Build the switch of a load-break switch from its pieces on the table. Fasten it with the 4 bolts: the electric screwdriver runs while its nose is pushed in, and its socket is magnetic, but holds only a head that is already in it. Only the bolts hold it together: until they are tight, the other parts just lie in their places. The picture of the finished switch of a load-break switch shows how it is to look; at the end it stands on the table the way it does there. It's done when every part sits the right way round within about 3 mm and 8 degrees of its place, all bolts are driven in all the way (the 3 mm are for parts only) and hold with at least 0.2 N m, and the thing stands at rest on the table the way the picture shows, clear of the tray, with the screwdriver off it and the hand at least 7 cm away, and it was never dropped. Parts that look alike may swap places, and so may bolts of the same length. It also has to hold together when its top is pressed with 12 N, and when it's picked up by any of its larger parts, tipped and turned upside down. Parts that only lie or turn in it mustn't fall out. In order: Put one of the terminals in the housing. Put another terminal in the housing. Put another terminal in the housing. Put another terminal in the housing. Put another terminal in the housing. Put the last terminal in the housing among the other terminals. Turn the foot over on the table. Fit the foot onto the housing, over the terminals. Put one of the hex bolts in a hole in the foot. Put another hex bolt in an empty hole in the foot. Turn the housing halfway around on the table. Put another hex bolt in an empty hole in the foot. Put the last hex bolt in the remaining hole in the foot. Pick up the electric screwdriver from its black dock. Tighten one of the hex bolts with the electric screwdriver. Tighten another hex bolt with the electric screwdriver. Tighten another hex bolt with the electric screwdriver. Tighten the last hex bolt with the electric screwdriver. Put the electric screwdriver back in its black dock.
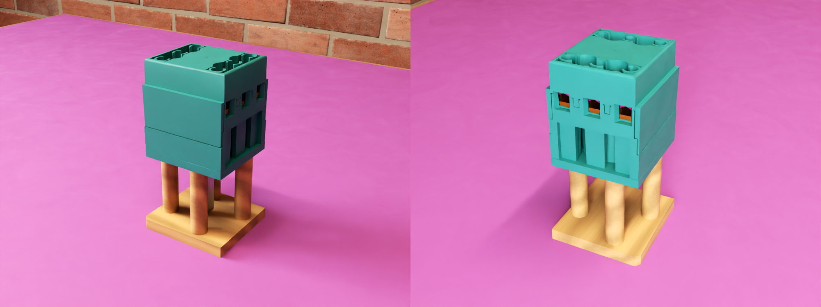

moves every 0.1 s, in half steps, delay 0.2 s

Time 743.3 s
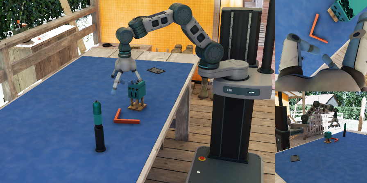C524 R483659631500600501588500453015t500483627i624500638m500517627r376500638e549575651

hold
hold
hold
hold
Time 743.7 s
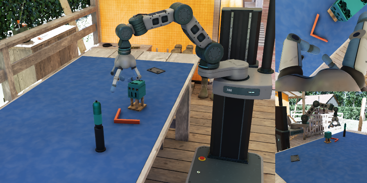C524 R483656631500600501588500453015t500483627i624500638m500517627r376500638e550575652

hold
Rt500494509i497500503m500506509r503500503
Rt500474526i488500510m500527526r512500510
Rt500448532i477500516m500556532r523500516
Rt500434519i474500516m500568521r526500516
Ri480500511m500550507r520500511
Rm500529497
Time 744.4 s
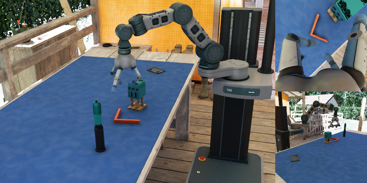C524 R482656631500600501588500453063t500457653i614500647m500540652r386500647e550575652

Rt500491498i495500502m500512497
hold
hold
hold
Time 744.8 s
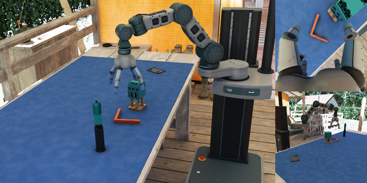C524 R482656631500600501588500453160t500409658i595500657m500591658r405500657e550575652

hold
R504500508t500511500i489500500m500489500r511500500
R510500524t500512500i488500500m500488500r513500500
R520500545t500511500i489500500m500489500r511500500
R529498568500502500500t500510499i490500499m500490499r511500499
